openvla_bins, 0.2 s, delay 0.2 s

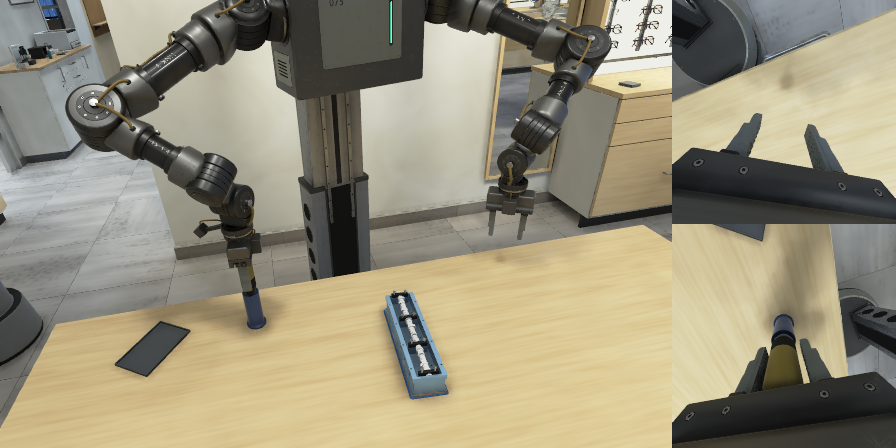R -206 128 1011, 6 86 51, -11 -50 86, 44. L 449 22 1146, 7 86 50, 92 14 -37, 60. Base. Camera 744, -7 -86 -51

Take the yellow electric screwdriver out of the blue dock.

128 128 128 127 128 128 57 128 128 128 128 128 128 140 128 128 128
